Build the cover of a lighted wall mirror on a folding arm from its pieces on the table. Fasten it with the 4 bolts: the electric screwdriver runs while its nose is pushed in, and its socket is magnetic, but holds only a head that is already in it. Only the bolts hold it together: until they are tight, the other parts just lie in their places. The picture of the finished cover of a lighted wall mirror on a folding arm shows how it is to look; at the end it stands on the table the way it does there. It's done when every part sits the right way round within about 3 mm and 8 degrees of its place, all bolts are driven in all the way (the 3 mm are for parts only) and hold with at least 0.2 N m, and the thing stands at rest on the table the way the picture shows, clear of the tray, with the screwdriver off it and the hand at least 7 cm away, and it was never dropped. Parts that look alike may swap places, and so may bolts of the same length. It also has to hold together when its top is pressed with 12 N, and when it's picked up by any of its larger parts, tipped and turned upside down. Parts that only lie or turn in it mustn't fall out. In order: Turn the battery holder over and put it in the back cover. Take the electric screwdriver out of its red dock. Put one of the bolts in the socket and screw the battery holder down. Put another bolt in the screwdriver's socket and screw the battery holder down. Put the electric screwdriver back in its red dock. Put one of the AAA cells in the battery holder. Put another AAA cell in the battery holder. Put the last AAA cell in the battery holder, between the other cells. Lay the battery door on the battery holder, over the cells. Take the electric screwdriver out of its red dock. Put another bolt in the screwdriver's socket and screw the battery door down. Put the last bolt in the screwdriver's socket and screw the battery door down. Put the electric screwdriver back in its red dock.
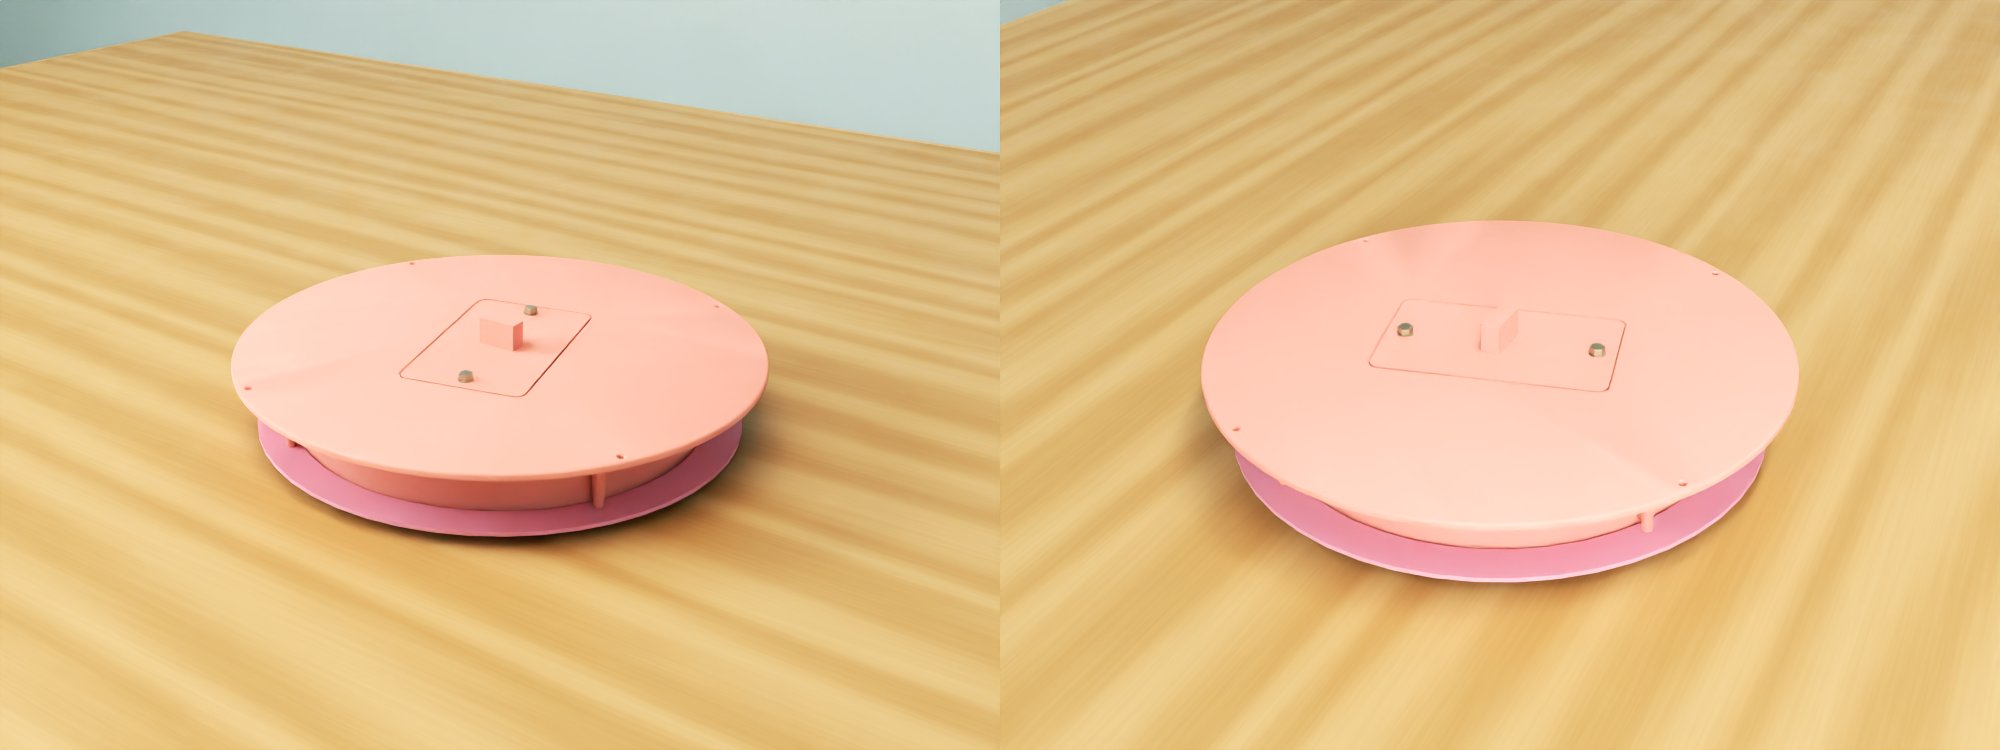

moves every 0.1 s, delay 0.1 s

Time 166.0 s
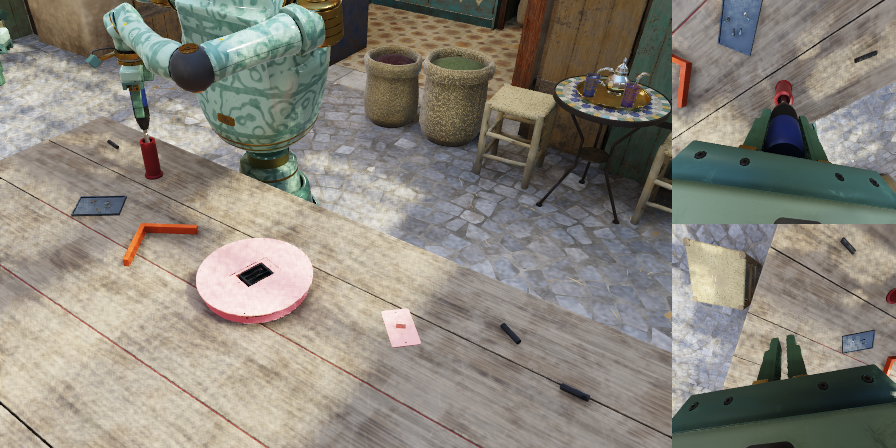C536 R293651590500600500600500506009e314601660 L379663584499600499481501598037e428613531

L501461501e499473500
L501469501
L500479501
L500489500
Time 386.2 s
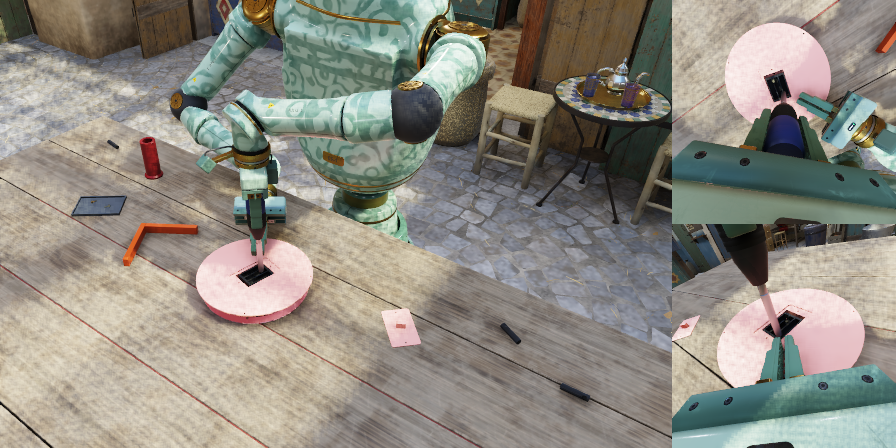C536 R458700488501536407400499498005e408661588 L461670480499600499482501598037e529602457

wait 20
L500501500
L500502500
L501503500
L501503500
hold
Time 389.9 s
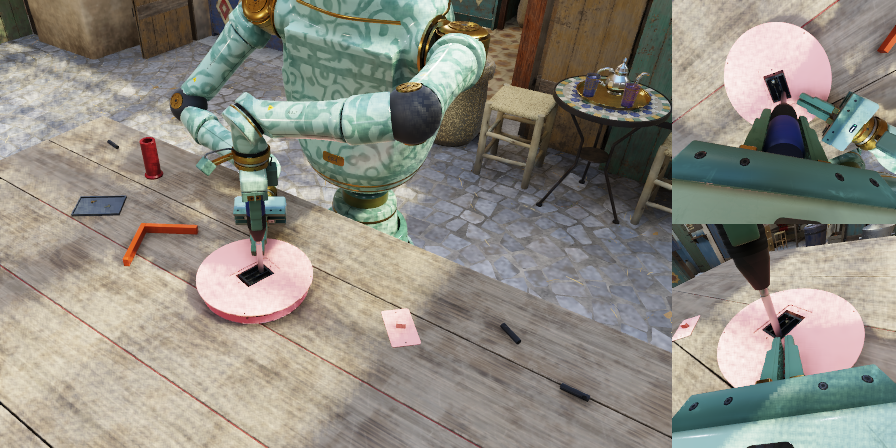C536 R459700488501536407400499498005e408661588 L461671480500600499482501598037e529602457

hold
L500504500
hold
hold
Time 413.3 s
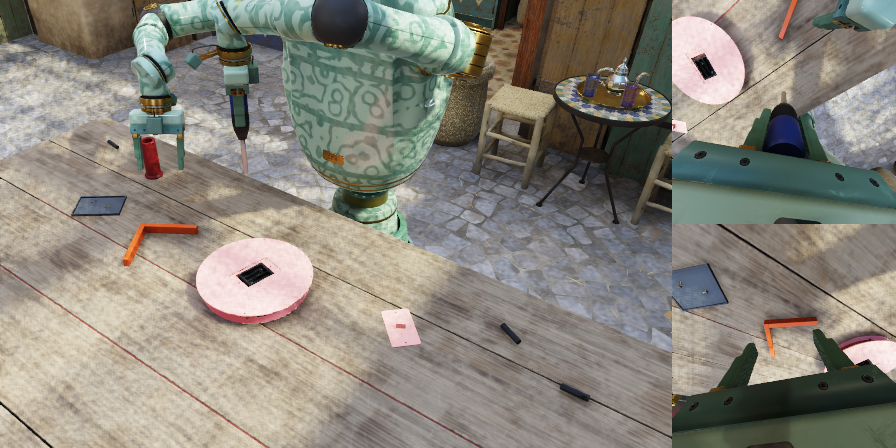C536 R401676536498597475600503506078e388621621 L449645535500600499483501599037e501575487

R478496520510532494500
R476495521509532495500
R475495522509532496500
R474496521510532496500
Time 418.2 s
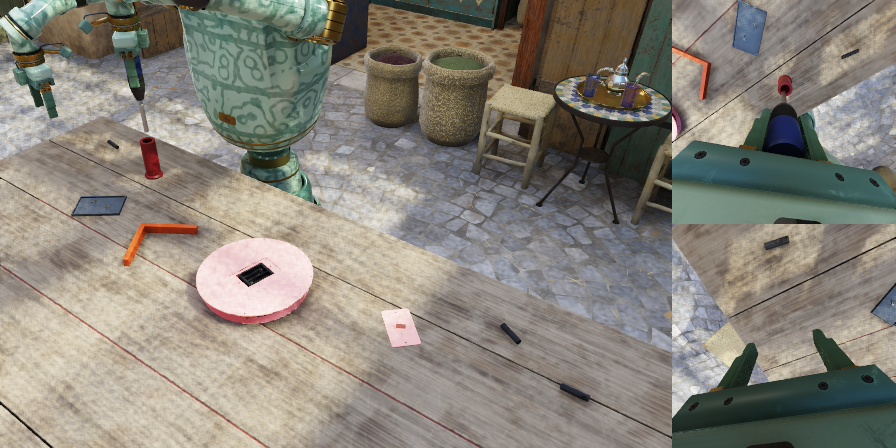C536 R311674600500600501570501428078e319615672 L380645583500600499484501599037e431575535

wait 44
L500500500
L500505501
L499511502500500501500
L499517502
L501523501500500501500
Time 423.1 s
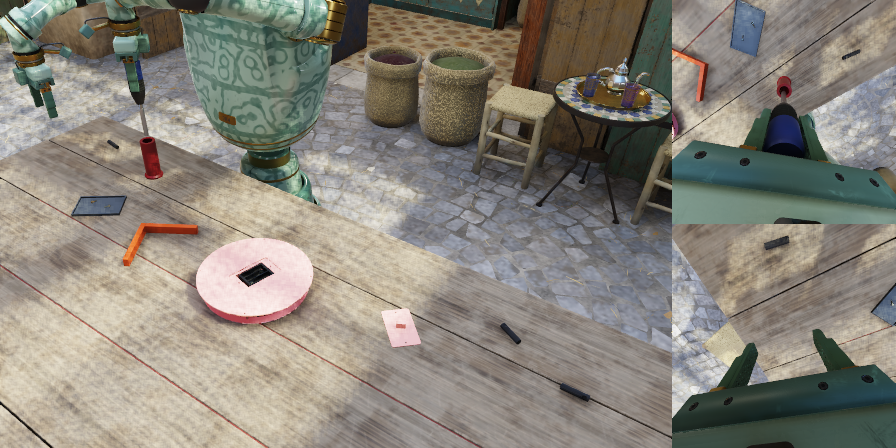C536 R311674600500600501570501428078e319615672 L379649584499600499484500599037e431577535

L501527501
L500528500
L500529500
L500529500
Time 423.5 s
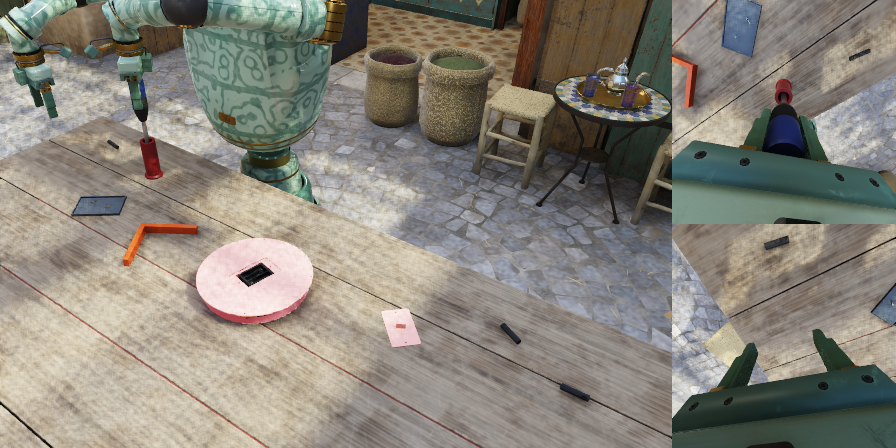C536 R311674600500600501570501428078e319615672 L379661584499600500484500599037e428584535

L501524500
L501516501
L501508501
hold
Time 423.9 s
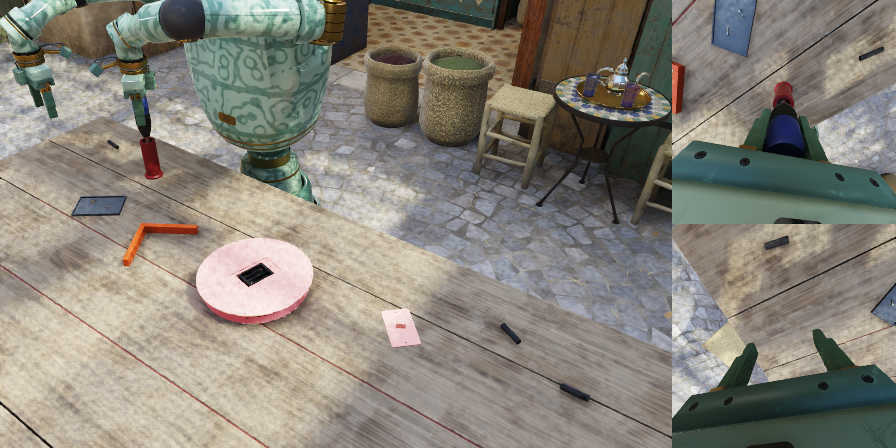C536 R311674600500600501570501428078e319615672 L379671584499600500484500599037e427591535

hold
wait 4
L501499500
L501501500
L500503500
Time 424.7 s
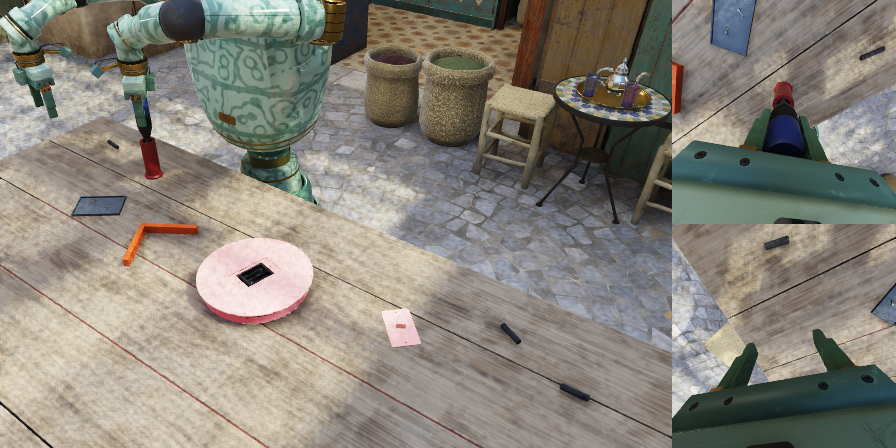C536 R311674600500600501570501428078e319615672 L379671584498600500484500599037e427591535

L500504501
L500504501
L500503500
L500503500
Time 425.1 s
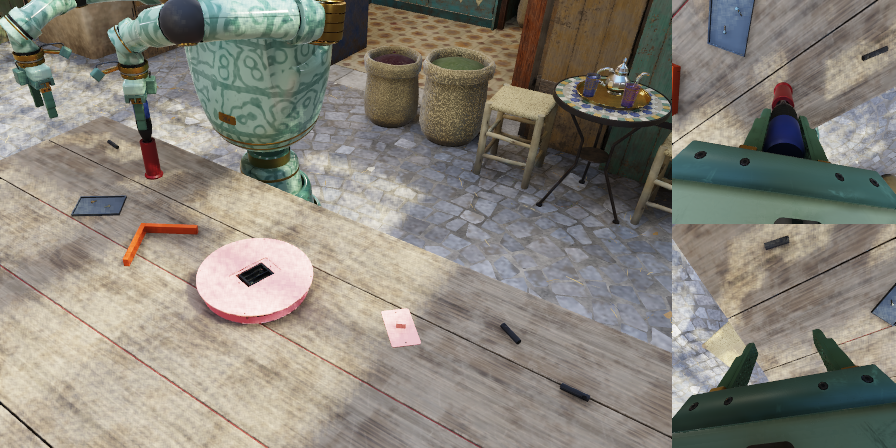C536 R311674600500600501570501428078e319615672 L379674584499600499484500599037e426592535

L501504500
L501504500
L500503500
L500503500
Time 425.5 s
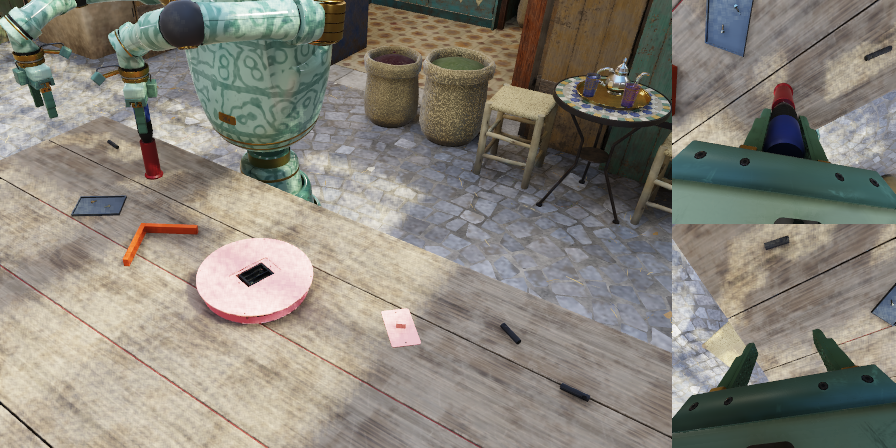C536 R311674600500600501570501428078e319615672 L379676584499600500484500599037e426594535

L500504501
L500499500
L500499501
hold
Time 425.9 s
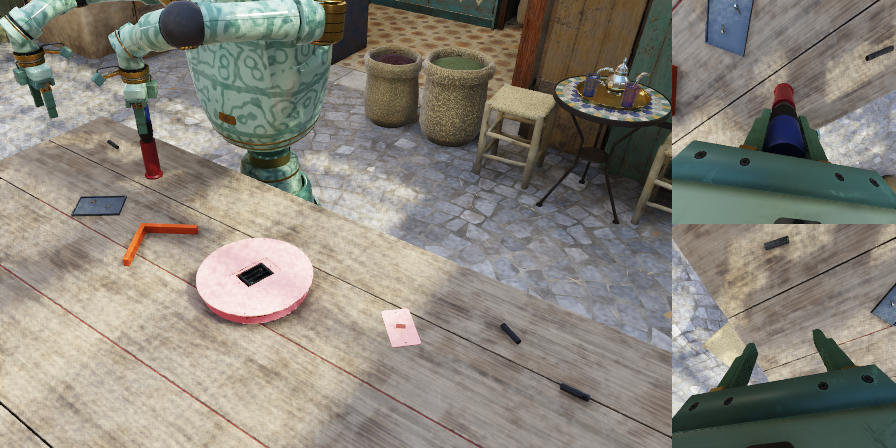C536 R311674600500600501570501428078e319615672 L379676584499600499484500599037e426594535

hold
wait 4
L500500501500500500525
hold
hold
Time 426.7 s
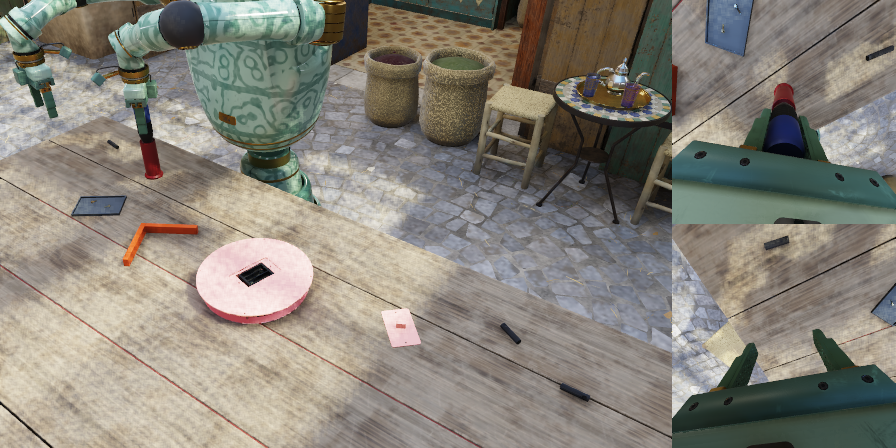C536 R311674600500600501570501428078e319615672 L379676584499600499484501599038e426594535

hold
L501499500
L501494500
L501489500
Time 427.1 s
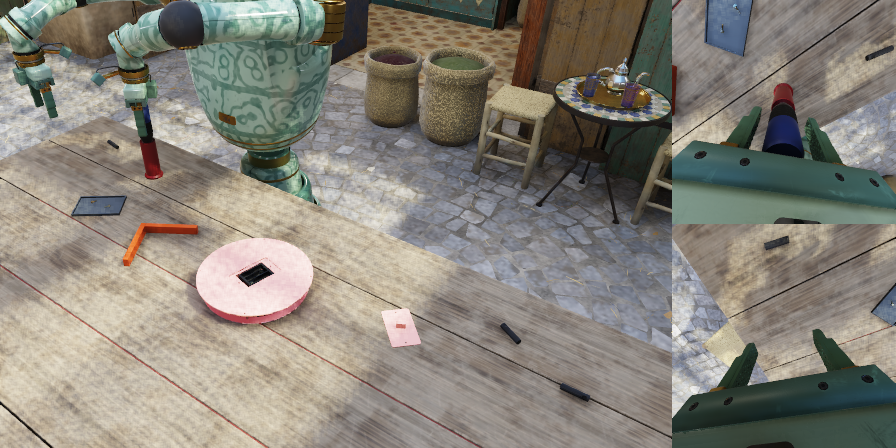C536 R311674600500600501570501428078e319615672 L379676584499600499484500599062e426594535

L501481500
L500473500
L500468500
L500466501
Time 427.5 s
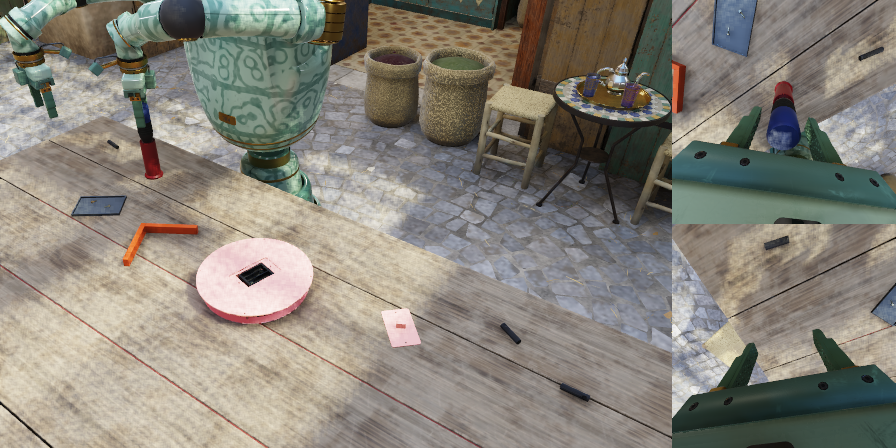C536 R311674600500600501570501428078e319615672 L379668584499600499484501599062e427589535

L500466500
L500469499500500500500
L501477500
L501485501
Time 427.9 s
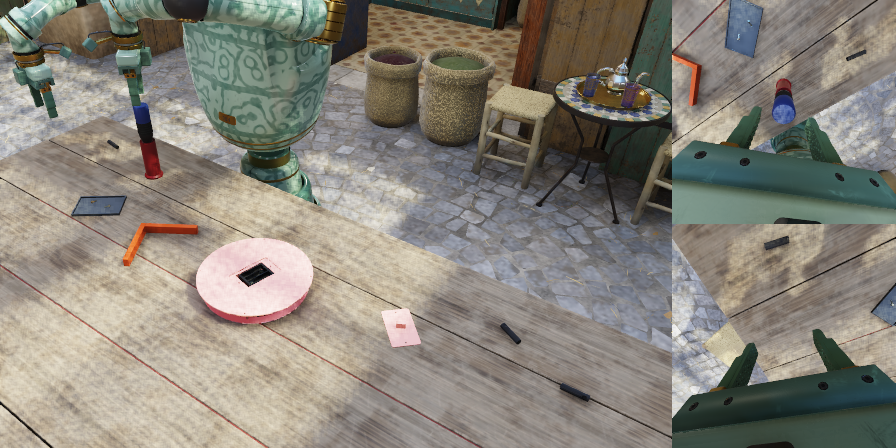C536 R311674600500600501570501428078e319615672 L379654584498600499484501599062e429580535

L501493501
hold
hold
L500499500
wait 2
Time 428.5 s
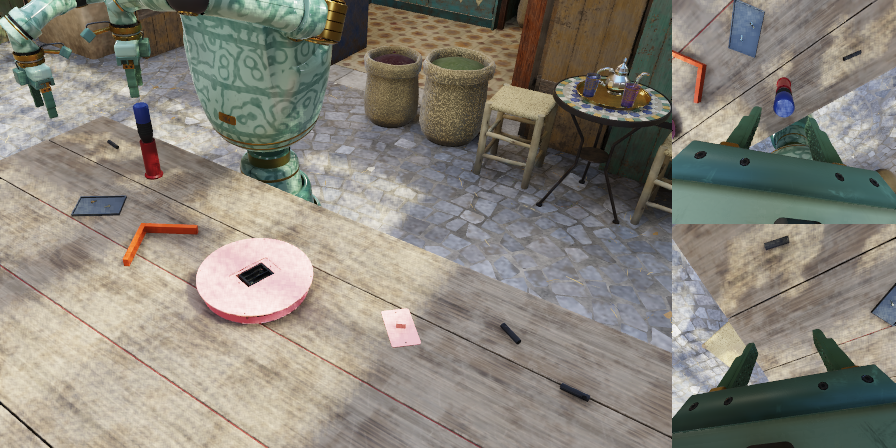C536 R311674600500600501570501428078e319615672 L379650584498600499483501599062e430578535

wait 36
R502501501 L502500499500500500504
R506504503 L504500494
R512509507 L509500486500498500500
R520517514 L516500474500497500500
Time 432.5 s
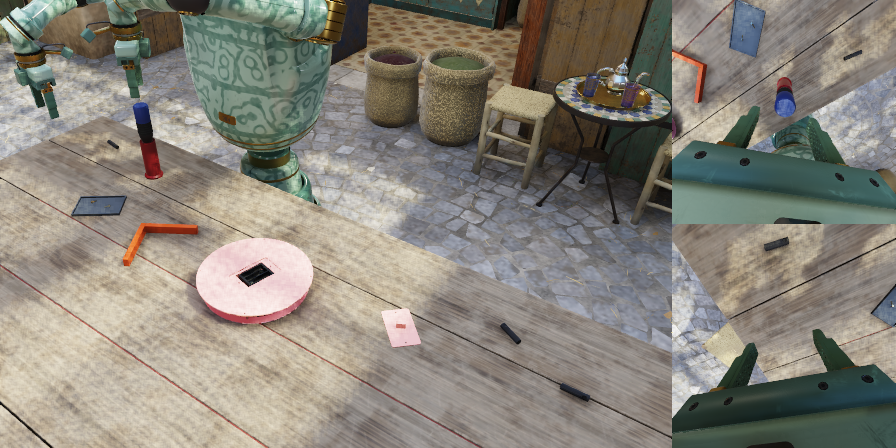C536 R313675601500600501570501428078e320615674 L380650582499600499483501599066e432577533

R528524519 L521499465500496500503
R533528522 L524499460500495499500
R535530524499500500500 L525499457500495499503
R533531524 L526499456500495499500
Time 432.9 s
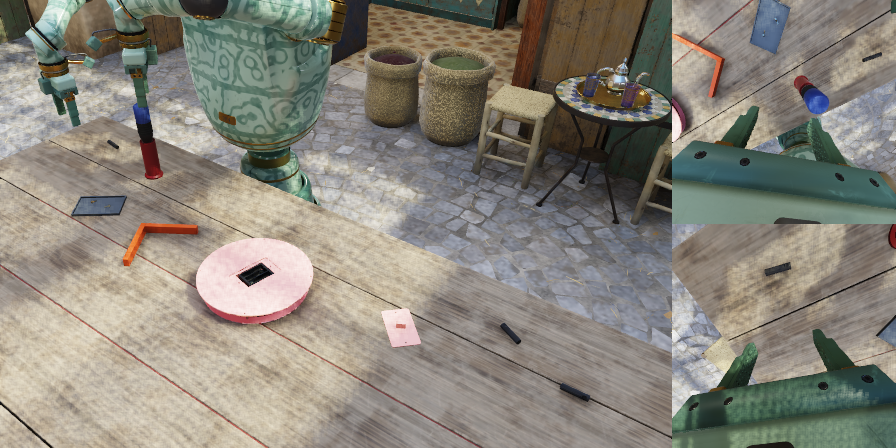C536 R323684608500600501570501428078e322613679 L388650569499600499478500597069e441576523

R530532524 L526499455500494499503
R525532523 L525499455500494499500
R520529521 L526499456500495499503
R513522515 L529501458499495499500
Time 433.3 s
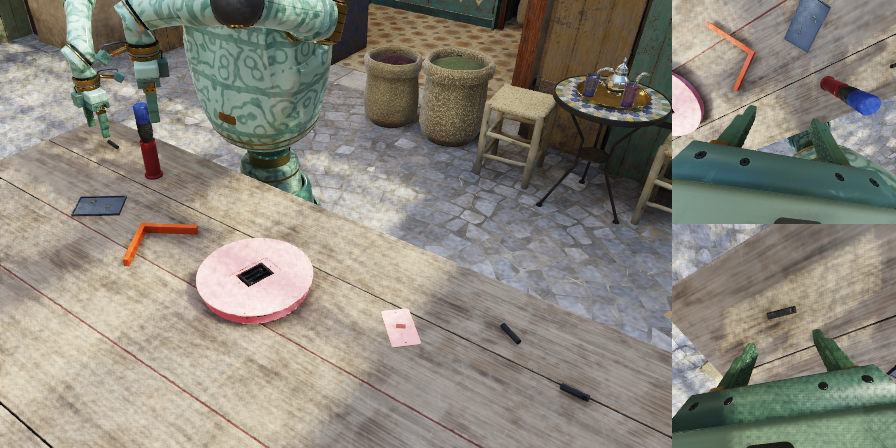C536 R336698618500600500570500428078e324613684 L399650550499600500470500595075e458576512

R508513509 L532504460499494499500e543508482
R503505504 L535507464500494500500
L537510468500495500500
L540512472499496499500
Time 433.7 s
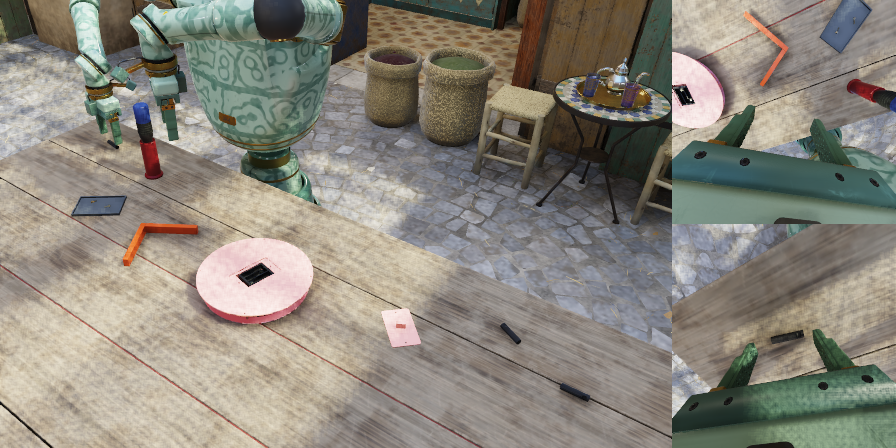C536 R340705623500600500570500428078e324614684 L412651533499600500462500593078e477580504

L543512475499496499500
R500500500 L543512476500497499500
L542513476
L542514475
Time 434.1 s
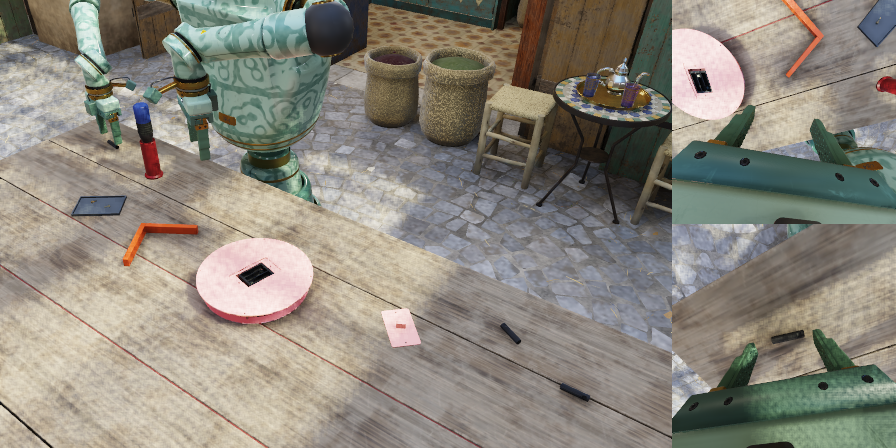C536 R340705623500600500570500428078e324614684 L430657522499600499457500590078e498585501

L542513474
L542512473
L542512473
L541513472
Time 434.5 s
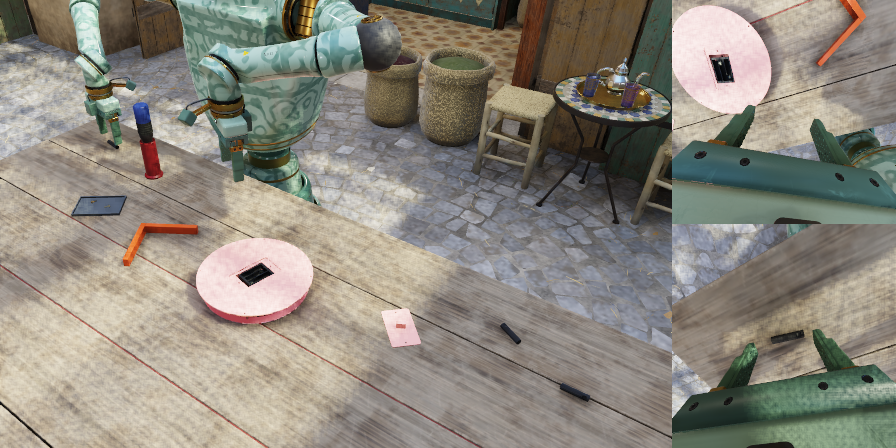C536 R340705623500600500570500428078e324614684 L451663509500600500457500590078e524594507

L540513473
L539512474
L535510478
L525507485
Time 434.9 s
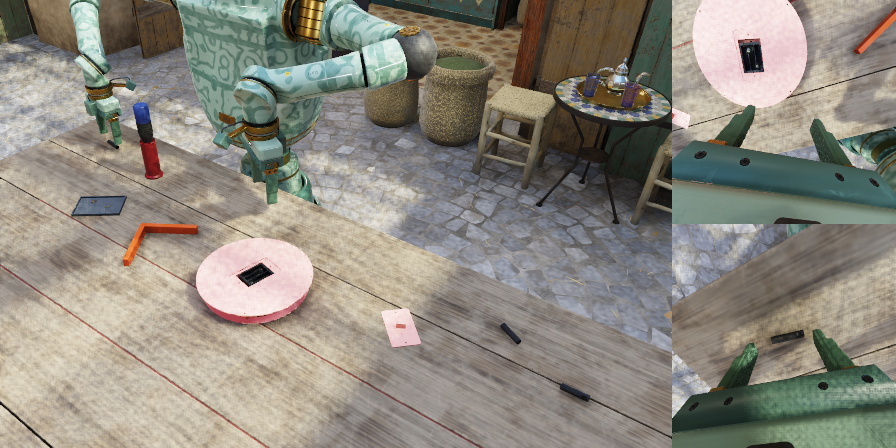C536 R340705623500600500570500428078e324614684 L466668499500600500457500590078e536599513

L514504492
L506502496
hold
hold
